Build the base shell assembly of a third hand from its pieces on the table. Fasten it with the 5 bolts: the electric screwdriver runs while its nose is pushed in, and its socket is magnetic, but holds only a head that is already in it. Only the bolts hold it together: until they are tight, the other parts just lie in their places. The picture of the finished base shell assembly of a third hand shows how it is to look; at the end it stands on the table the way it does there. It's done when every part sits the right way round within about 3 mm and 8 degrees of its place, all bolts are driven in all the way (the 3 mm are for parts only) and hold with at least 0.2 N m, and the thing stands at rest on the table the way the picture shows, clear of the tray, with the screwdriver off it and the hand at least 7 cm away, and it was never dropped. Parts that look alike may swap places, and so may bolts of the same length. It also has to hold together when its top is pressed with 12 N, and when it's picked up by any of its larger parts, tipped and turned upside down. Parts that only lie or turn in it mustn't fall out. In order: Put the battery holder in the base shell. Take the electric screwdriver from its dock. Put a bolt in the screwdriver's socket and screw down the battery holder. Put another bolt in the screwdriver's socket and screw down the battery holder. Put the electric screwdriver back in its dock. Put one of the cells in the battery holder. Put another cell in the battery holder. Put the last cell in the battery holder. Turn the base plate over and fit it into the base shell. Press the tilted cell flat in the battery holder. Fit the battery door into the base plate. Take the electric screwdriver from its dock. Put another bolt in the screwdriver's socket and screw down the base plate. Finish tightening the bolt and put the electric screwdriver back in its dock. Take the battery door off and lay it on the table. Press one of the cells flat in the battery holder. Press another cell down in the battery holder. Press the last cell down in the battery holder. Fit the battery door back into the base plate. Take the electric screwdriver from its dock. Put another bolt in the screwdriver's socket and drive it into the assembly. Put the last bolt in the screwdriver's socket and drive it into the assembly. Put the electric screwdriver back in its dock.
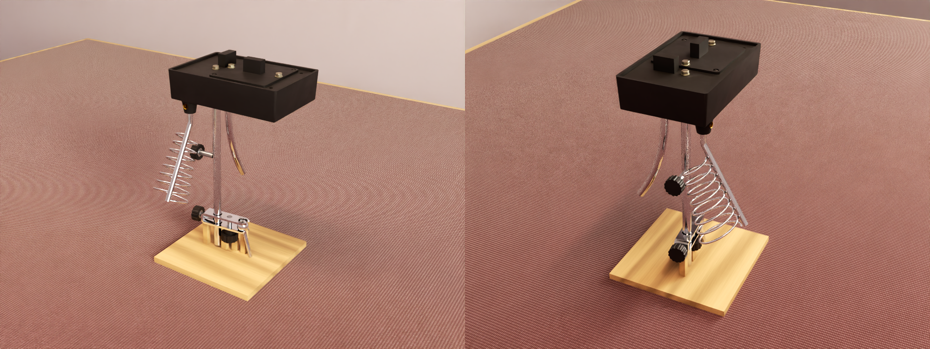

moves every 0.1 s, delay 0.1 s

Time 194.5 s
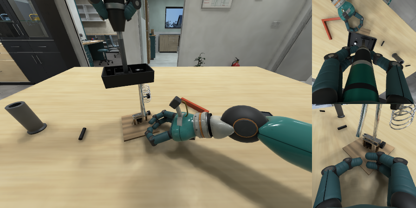C535 R495563310418544537540498592006t500488630i512511631m488512631e600531241 L482492312501600500414501450019t500518644i512480645m488483645e412444288 E500535

hold
hold
hold
hold
hold
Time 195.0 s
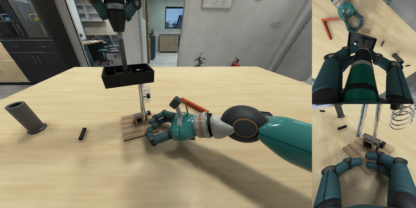C535 R495563310418544537540498592006t500488630i512511631m488512631e600531241 L482492312501600500414501450019t500518644i512480645m488483645e412444288 E500535

Rm500507506
hold
hold
Rm500507505
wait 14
Lt500475488
hold
hold
hold
Rm500506505
hold
hold
L500504501
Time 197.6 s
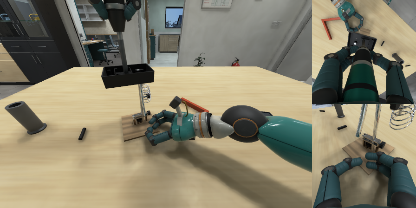C535 R495563310418544537540498592006t500488630i512511631m488511631e600531241 L482492312501600500414501450019t500518644i512480645m488483645e412444288 E500535

hold
L500504501i500521493
L500504501
hold
L500505501
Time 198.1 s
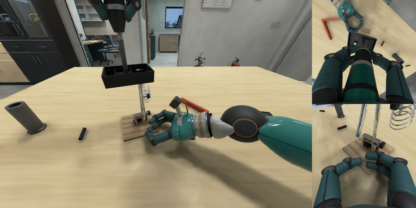C535 R495563310418544537540498592006t500488630i512511631m488511631e600531241 L482493312501600500414501450019t500518644i512480646m488483645e412444288 E500535

hold
L500504501
Li500521492
hold
L500504501m500517494
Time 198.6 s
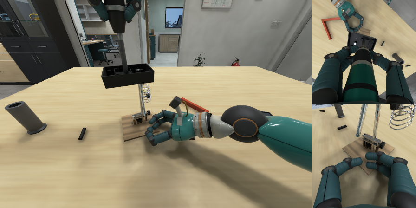C535 R495563310418544537540498592006t500488630i512511631m488511631e600531241 L482493312501600500414501449019t500518644i512480646m488483645e412444288 E500535

hold
hold
L500505501
hold
Rm500506504 L500504501
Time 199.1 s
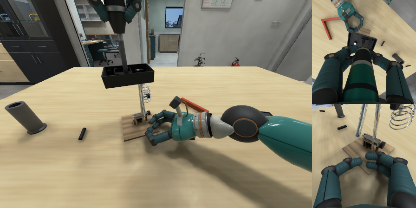C535 R495563310418544537540498592006t500488630i512511631m488511631e600531241 L482493312501600500414501449019t500518644i512480646m488483645e412445288 E500535

hold
hold
hold
hold
R501512498
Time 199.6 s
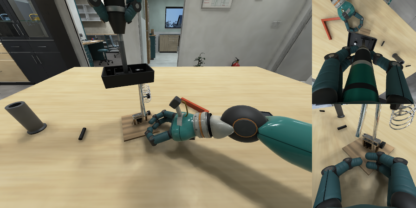C535 R495563310418544537540498592006t500488630i512511631m488511630e600531241 L482493312501600500414501449019t500518644i512480646m488483645e412445288 E500535

Le505536508
L500504501
Li500522492
R501513498m500506505 L500504500
hold
